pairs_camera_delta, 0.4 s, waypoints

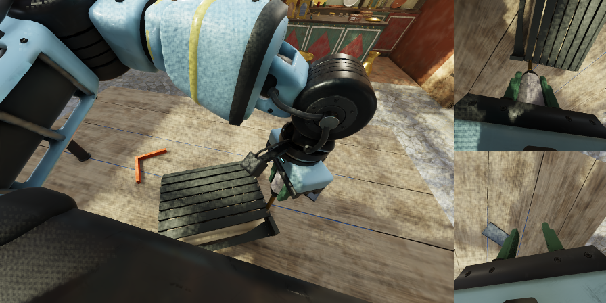R 507 95 293, 0 65 76, 22 74 -63, 46. L 110 75 326, 0 64 77, -21 -75 63, 34. Base. Head 15 50. Camera 542, 0 -64 -77

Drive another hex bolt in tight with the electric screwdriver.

R: position x=+0 y=+0 z=+0 | L: position x=-2 y=-9 z=+7 rotation rx=+0.0 ry=+0.0 rz=-0.1 grip=-33 | base forward=+0 left=+0 turn_left=+0.0 | head pan=-0.1 tilt=+0.0
